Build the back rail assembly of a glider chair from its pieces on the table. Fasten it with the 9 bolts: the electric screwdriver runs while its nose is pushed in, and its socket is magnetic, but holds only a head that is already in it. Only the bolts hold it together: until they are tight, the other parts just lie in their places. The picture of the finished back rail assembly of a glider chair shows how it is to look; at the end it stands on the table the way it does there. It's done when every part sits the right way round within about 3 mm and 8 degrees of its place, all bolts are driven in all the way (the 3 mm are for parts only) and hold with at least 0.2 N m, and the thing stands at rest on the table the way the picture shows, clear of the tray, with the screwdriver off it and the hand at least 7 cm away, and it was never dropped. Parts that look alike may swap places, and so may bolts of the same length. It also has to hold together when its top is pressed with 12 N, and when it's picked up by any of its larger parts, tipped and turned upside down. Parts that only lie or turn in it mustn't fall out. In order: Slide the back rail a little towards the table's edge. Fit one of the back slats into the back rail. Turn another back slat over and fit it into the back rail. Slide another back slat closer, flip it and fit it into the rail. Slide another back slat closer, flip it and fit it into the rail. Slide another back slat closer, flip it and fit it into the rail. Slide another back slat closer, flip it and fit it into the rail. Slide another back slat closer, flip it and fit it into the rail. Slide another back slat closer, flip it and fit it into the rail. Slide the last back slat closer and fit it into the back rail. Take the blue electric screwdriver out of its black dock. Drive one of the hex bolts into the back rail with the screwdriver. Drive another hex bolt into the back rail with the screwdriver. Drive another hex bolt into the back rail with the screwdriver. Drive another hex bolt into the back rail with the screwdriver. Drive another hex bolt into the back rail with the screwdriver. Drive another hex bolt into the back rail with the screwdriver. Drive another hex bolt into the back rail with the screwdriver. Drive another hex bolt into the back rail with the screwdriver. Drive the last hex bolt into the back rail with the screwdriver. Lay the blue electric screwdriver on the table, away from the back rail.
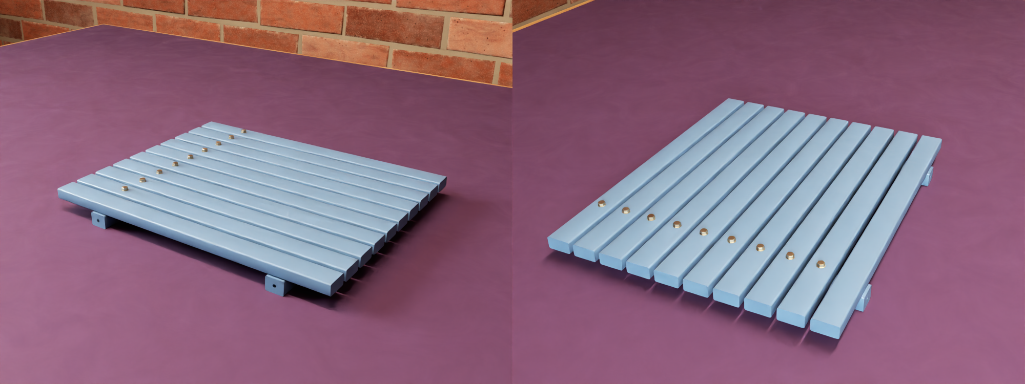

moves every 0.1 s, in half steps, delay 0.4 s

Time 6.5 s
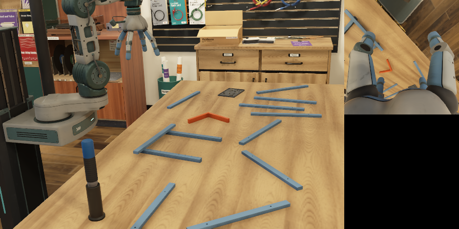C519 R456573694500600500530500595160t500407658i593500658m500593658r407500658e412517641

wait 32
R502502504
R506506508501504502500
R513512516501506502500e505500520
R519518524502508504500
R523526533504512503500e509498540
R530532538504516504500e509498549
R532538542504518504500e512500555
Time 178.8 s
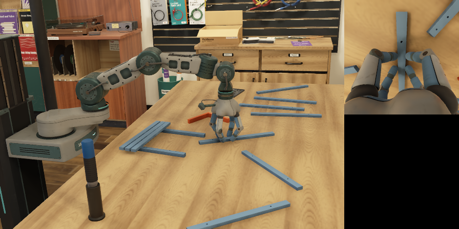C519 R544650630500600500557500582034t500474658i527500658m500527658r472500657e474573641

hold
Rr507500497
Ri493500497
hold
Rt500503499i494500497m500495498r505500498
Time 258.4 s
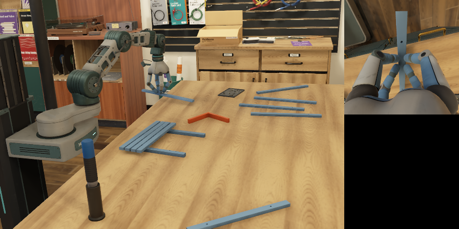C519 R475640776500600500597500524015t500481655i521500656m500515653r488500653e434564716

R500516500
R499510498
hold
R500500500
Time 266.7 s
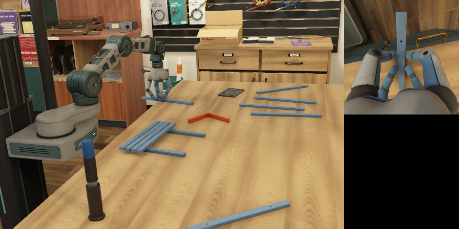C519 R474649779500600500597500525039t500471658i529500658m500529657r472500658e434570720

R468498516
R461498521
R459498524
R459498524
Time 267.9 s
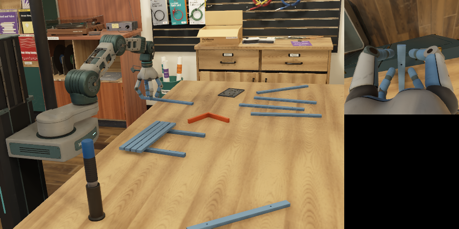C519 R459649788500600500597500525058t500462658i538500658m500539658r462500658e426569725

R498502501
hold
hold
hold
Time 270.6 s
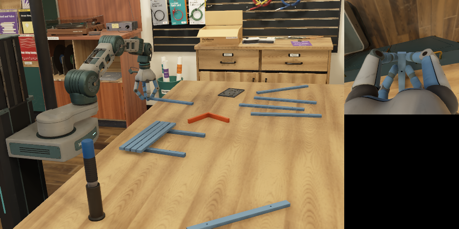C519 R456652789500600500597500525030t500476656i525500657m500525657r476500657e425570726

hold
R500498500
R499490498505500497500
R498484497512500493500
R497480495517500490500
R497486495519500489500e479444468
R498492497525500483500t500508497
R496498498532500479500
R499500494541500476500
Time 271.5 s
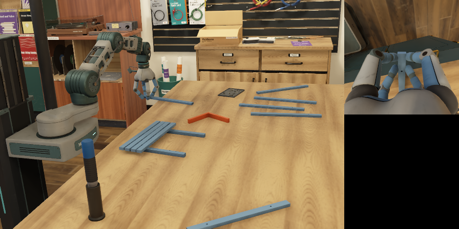C519 R456650789503600506597495525030t500476656i525500657m500525657r476500657e424566724

R498504492550500471500
R495504491557500467500
R495506491559500463500
R499506491561502462500
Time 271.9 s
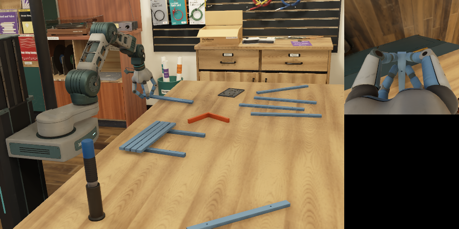C519 R456649789516595526595478522030t500476656i525500657m500525657r476500657e419554716

R498508492561500462500
R497506495559500466500
R498506497552500467500
R496506500546500471500
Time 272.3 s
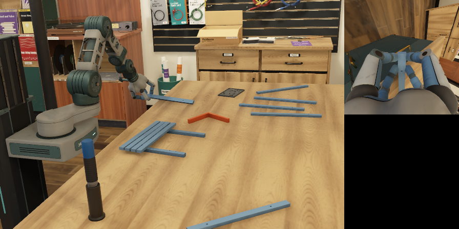C519 R456649789536571561586450507030t500476656i525500657m500525657r476500657e415546708

R492508502540498474500
R496508500536500479500
R499508498536500479500
R501508497546502471500e509618507
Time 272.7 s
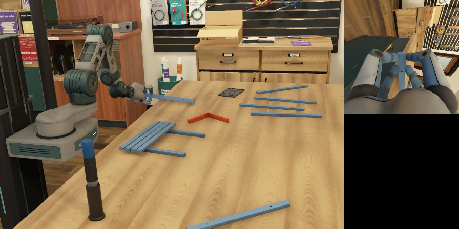C519 R457649788549532581572433483030t500476656i525500657m500525656r476500657e413557722

R501510497554502466500
R500512496556500465500
R502512496552500470500e498638485
R502512499543500475500e475622477
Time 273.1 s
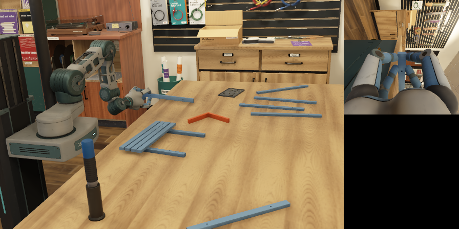C519 R456650789550501587562430465029t500477656i525500657m500525656r476500657e413576734

R498512501535500480500m500486494e467608475
R500510500526500485500
R503514501519500489500e484568481
R501510502513502490500
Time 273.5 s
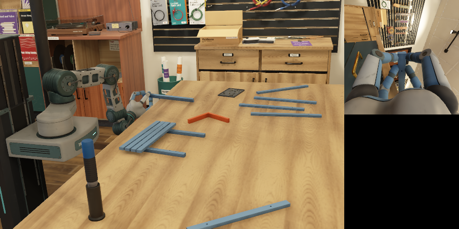C519 R456651788546458578546436438029t500476656i525500657m500525656r477500657e414605733

R500508500509500495500
R501508502505500497500
hold
R500500500
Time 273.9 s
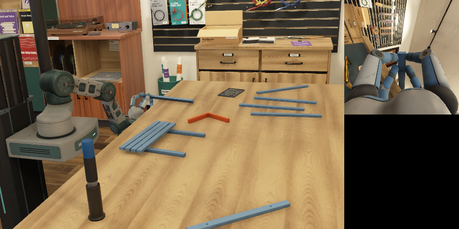C519 R456652788540439569539444427029t500476656i525500657m500525656r477500657e409624728

R502500499500500500500t500506497i487500494m500489495r513500494
Rt500502499i495500498m500496498r505500498
Rt500499500i501500500m500501500r499500500
Rt500497500i503500500m500503500r497500500
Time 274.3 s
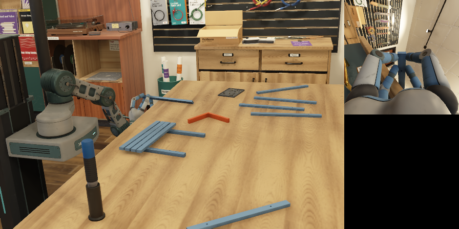C519 R456653788539436566538446425029t500476656i525500657m500525656r477500657e408630727

Rt500496500i504500500m500504500r496500500
Ri503500500
Rt500498500r498500500
Rm500501500r498500500
Rt500495500i505500500m500504500r494500500
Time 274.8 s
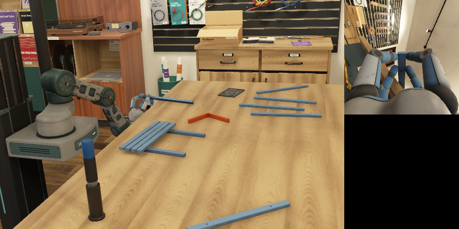C519 R456654788539436566538446425034t500474657i528500657m500527657r474500657e408630726

Rt500491501i508500500m500508501r491500500
Rr491500500
Rt500494501i505500500m500506501
hold
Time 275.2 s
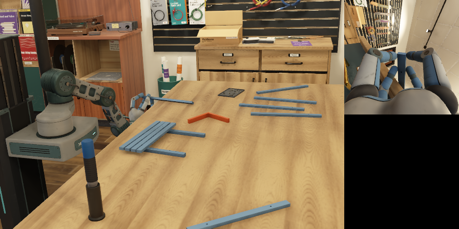C519 R456654788539436566538446425039t500471657i530500657m500530656r471500657e408630726

hold
Rt500495500i505500500m500505500r496500500
Rt500494500i507500500m500507500r494500500
Ri506500500m500506500
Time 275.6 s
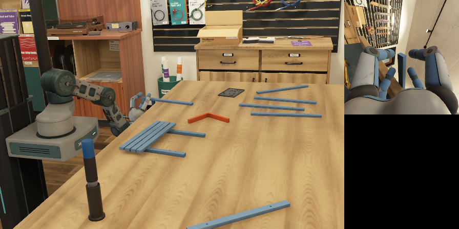C519 R456654788539436566538446425057t500462658i538500657m500538657r462500657e408630726

hold
hold
hold
hold
hold
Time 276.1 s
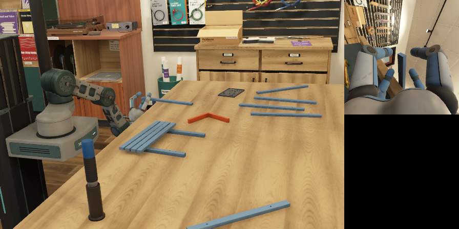C519 R456654788539436566538446425069t500456658i544500657m500544658r456500657e408630726

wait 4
R499500498495500503500
R497500495488500507500t500498500i501500500m500501500r499500500
R495498491478500513500
R492500491469500518500i502500500m500502500r498500500
R494498490459500524500
R493496488452500528500
R493490488445500532500
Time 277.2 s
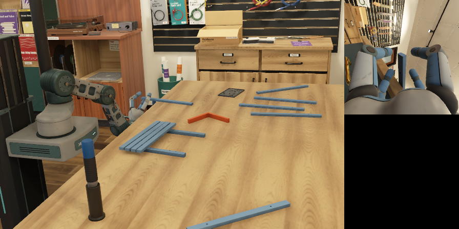C519 R456654788541440569539444427070t500456658i545500657m500545658r456500657e408626727

R492486491443500533500
R496486493453500527500e487390521
R500490496467502519500
R502492499476502514500
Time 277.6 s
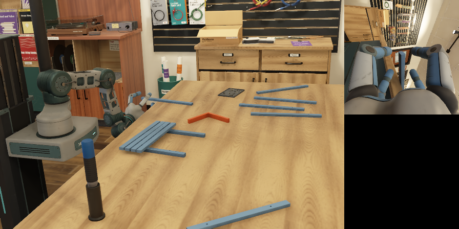C519 R454655786548469582550433446073t500454658i546500657m500546658r454500657e410605731

R502492499479500512500
R501492502479500512500
R501492502481502511500
R503492501483502510500
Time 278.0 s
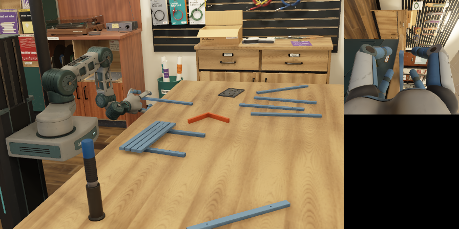C519 R453653784550508586564429469073t500454658i546500657m500546658r454500657e408582735

R503492498484500509500
R502494496486500508500
R495496496484500509500
R493496500484498509500e517448423
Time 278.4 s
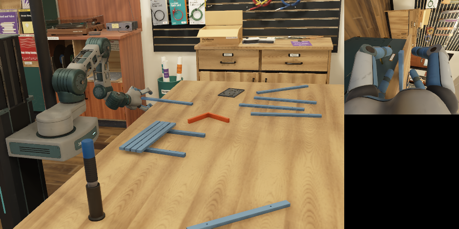C519 R453652784549525583570431480073t500454658i546500657m500546658r454500657e407572736

R493494500484498509500
R497494499484498512500
R497494502482498513500i499500500
R504488500468500521500
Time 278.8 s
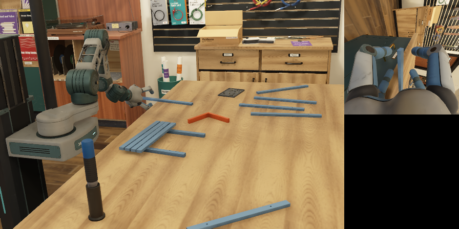C519 R454651784549537579574434486073t500454658i546500657m500546658r454500657e409561726

R507480500450500529500t500501500m500499500
R511470503440494533500t500504499i495500499m500494499r505500499
R521466504437486530500t500508498i490500498m500489498r511500498
R539466503437476523500t500512497i482500495m500481495r519500495
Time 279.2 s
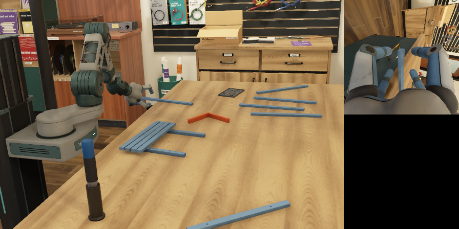C519 R454651783545549575578438494073t500454658i546500657m500546658r454500657e412552713

R553466499440466517500t500512497i482500495m500482495r518500495
R554472496448458510500t500497502i504500502m500505502r496500502
R550480494457450506500
R539490491469442499500
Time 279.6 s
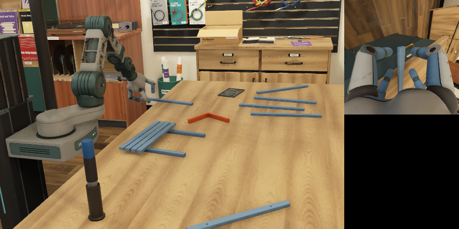C519 R455647783530582550589457518065t500458657i542500657m500542657r457500657e418545701

R532498488480436493500t500498500m500505501
R527500487486432492500
R525502488489432493500
R525502488490432492500
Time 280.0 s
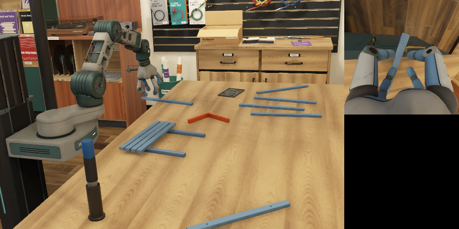C519 R465641782512597521579478556055t500461657i536500656m500536656r465500656e427552708

R522502487490432492500i499500500m500499500r501500500
R522500487491432493500
R522502487490432494500
R524500486491432496500
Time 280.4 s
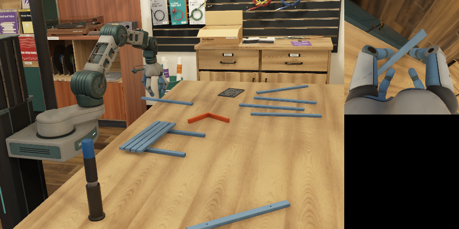C519 R471641779508599514542484589062t500459657i541500657m500541657r459500658e431557709

R524500486493432495500
R524500486493432495500t500503500i495500499m500495499r505500499
R521500488493430495500t500505499i491500498m500491498r510500498
R522500487492430498500t500501500i501500500m500501500r499500500
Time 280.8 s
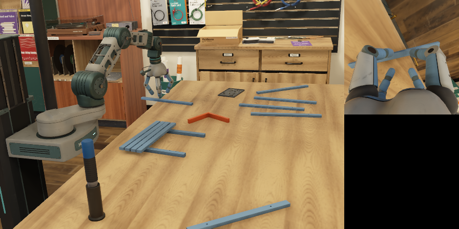C519 R475641776506599511493489599062t500459657i540500657m500540657r460500657e435559709

R524500486492432498500i503500501m500503501r497500501
R524502486494432497500t500498501r495500501
R522500487495430499500
R522500487495432499500
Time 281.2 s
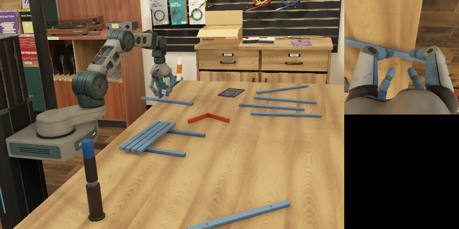C519 R480641773504600508445496584056t500462657i537500657m500536657r464500657e439562709

R522500487493434500500i499500500
R521502488494438501500
R519502489496444500500
R516500491497456499500
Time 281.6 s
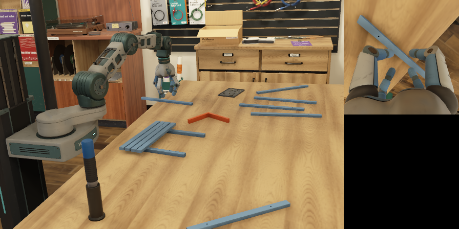C519 R485641770502600505411500546059t500461657i539500658m500539658r461500657e442567709

R512498493498464501500
R509500495498472501500
R507502496498480501500
R502498496500486500500
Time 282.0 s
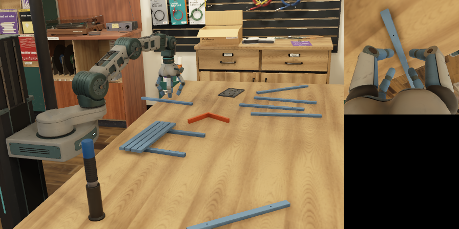C519 R490641768500600501400500503059t500461658i538500658m500539658r461500657e446571709

R503500498500490500500
R503500498500492500500
hold
hold
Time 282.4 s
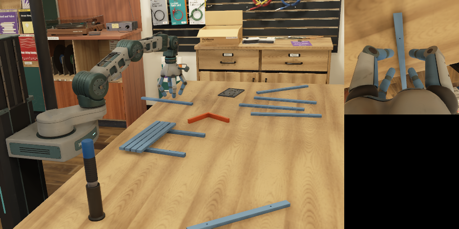C519 R492641767500600500402500481059t500461658i538500658m500539658r461500657e447574710

hold
hold
hold
hold
